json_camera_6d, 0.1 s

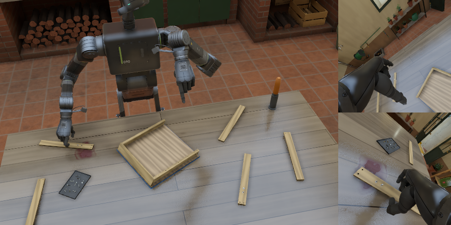R -543 161 1889, 4 73 68, -14 68 -72, 31, tips 16 16 107, 16 78 107, 6 44 74, -10 40 66, -22 39 59. L 51 -88 1462, 4 73 68, -17 -67 73, 72, tips 15 12 123, 15 -106 124, 6 -43 74, -10 -40 67, -21 -39 60. Base. Camera 1415, -4 -73 -68
{"right": {"position": [-0.543, 0.161, 1.889], "rotation": [0.990, 0.067, -0.127, -0.139, 0.681, -0.719], "gripper": 0.031, "thumb": [0.016, 0.016, 0.107], "index": [0.016, 0.078, 0.107], "middle": [0.006, 0.044, 0.074], "ring": [-0.010, 0.040, 0.066], "little": [-0.022, 0.039, 0.059]}, "left": {"position": [0.051, -0.088, 1.462], "rotation": [-0.985, 0.147, -0.096, -0.170, -0.667, 0.725], "gripper": 0.072, "thumb": [0.015, 0.012, 0.123], "index": [0.015, -0.106, 0.124], "middle": [0.006, -0.043, 0.074], "ring": [-0.010, -0.040, 0.067], "little": [-0.021, -0.039, 0.060]}, "base": [0.000, 0.000, 0.000]}

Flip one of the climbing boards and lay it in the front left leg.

{"right": {"position": [-0.542, 0.181, 1.903], "rotation": [0.990, 0.062, -0.123, -0.132, 0.681, -0.720], "gripper": 0.031, "thumb": [0.016, 0.015, 0.108], "index": [0.016, 0.079, 0.107], "middle": [0.006, 0.044, 0.074], "ring": [-0.010, 0.040, 0.066], "little": [-0.021, 0.039, 0.060]}, "left": {"position": [0.051, -0.088, 1.461], "rotation": [-0.985, 0.145, -0.097, -0.170, -0.667, 0.725], "gripper": 0.071, "thumb": [0.015, 0.012, 0.123], "index": [0.015, -0.106, 0.124], "middle": [0.006, -0.043, 0.075], "ring": [-0.010, -0.040, 0.066], "little": [-0.021, -0.039, 0.060]}, "base": [0.000, 0.000, 0.000]}
